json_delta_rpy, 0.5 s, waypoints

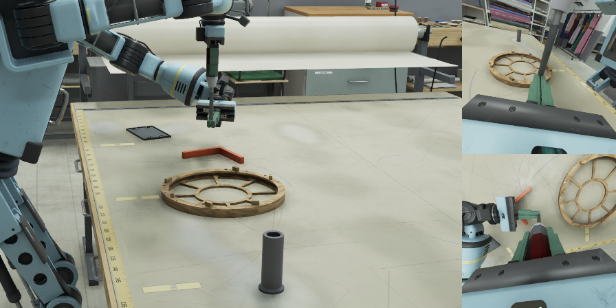R 495 49 276, 0 0 -100, -8 -100 0, 32. L 498 58 123, -35 -92 -14, -93 36 0, 1. Base. Camera 29 -1913 620, 25 93 -28, 97 -25 2

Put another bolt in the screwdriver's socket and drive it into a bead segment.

{"right": {"position": {"x": -0.3, "y": -0.4, "z": 1.4}, "rotation": {"roll": 0.0, "pitch": -0.1, "yaw": 0.0}, "grip": 0.00}, "left": {"position": {"x": 0.6, "y": 0.6, "z": -0.1}, "grip": 0.00}, "base": {"forward": 0.2, "left": -0.3, "turn_left": 0.0}}
